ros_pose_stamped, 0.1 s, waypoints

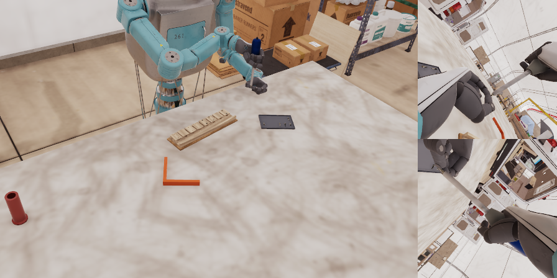R 535 87 288, 92 -38 -4, 38 93 -1, 0, tips 37 63 103, 20 34 73, 6 33 72. L 485 108 139, 23 -94 24, -97 -24 -2, 0, tips 18 -40 106, 19 -52 108, 6 -43 70. Base. Camera 1548 -922 1060, -61 47 -64, 57 82 6
right_pose: {position: {x: 0.5351, y: 0.0875, z: 0.2885}, orientation: {x: 0.136, y: 0.709, z: -0.137, w: 0.678}}
right_gripper: {position: 0.0000}
right_thumb: {thumb_x: 0.0368, thumb_y: 0.0632, thumb_z: 0.1028}
right_index: {index_x: 0.0196, index_y: 0.0340, index_z: 0.0731}
right_middle: {middle_x: 0.0055, middle_y: 0.0329, middle_z: 0.0722}
left_pose: {position: {x: 0.4851, y: 0.1084, z: 0.1391}, orientation: {x: 0.482, y: -0.385, z: 0.623, w: 0.481}}
left_gripper: {position: 0.0000}
left_thumb: {thumb_x: 0.0176, thumb_y: -0.0399, thumb_z: 0.1062}
left_index: {index_x: 0.0191, index_y: -0.0523, index_z: 0.1076}
left_middle: {middle_x: 0.0065, middle_y: -0.0433, middle_z: 0.0698}
base: {forward: 0.0000, left: 0.0000, turn_left: 0.000}

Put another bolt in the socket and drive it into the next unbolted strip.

right_pose: {position: {x: 0.5347, y: 0.0873, z: 0.2897}, orientation: {x: 0.137, y: 0.711, z: -0.137, w: 0.676}}
right_thumb: {thumb_x: 0.0345, thumb_y: 0.0656, thumb_z: 0.1020}
right_index: {index_x: 0.0215, index_y: 0.0468, index_z: 0.0552}
right_middle: {middle_x: 0.0055, middle_y: 0.0437, middle_z: 0.0580}
left_pose: {position: {x: 0.4848, y: 0.1083, z: 0.1383}, orientation: {x: 0.479, y: -0.388, z: 0.621, w: 0.485}}
left_thumb: {thumb_x: 0.0178, thumb_y: -0.0411, thumb_z: 0.1049}
left_index: {index_x: 0.0190, index_y: -0.0510, index_z: 0.1068}
left_middle: {middle_x: 0.0064, middle_y: -0.0435, middle_z: 0.0694}
base: {forward: 0.0001, left: 0.0001, turn_left: 0.000}
